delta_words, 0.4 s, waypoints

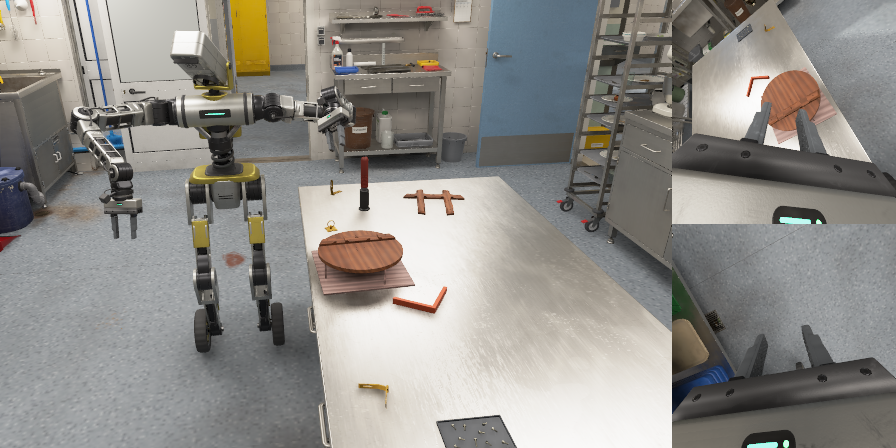R -713 793 1642, -2 96 -26, -100 0 7, 49. L -6 547 1823, 10 64 -76, -76 54 36, 36. Base. Camera 926, -1 42 91, 100 1 0

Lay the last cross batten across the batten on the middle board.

R right 4 down 1 near 2 tipaway 0 L right 2 down 1 away 2 tipaway 0 B492500506
